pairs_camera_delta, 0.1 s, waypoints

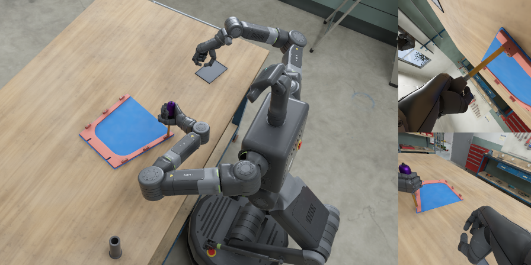R 15 -292 2006, -14 83 55, -99 -14 -4, 0, tips 18 36 107, 18 58 108, 6 43 74, -10 40 66, -22 39 59. L -181 -73 1862, -100 -6 2, -6 71 -70, 0, tips 36 -63 103, 20 -35 71, 5 -34 71, -9 -30 66, -22 -29 65. Base. Camera 1631, 12 -58 -80

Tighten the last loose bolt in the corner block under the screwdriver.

R: position x=+0 y=+0 z=+0 rotation rx=-0.4 ry=+0.2 rz=+0.0 thumb thumb_x=+0 thumb_y=+0 thumb_z=-1 index index_x=+0 index_y=+0 index_z=+0 middle middle_x=+0 middle_y=+0 middle_z=+0 ring ring_x=+0 ring_y=+0 ring_z=+0 little little_x=+0 little_y=+1 little_z=-1 | L: position x=+0 y=+4 z=+4 rotation rx=-0.1 ry=-0.9 rz=+0.5 thumb thumb_x=-1 thumb_y=-1 thumb_z=+0 index index_x=+1 index_y=-8 index_z=-14 middle middle_x=+1 middle_y=-9 middle_z=-14 ring ring_x=-2 ring_y=-12 ring_z=-11 little little_x=+0 little_y=-10 little_z=-18 | base forward=+0 left=+0 turn_left=+0.0
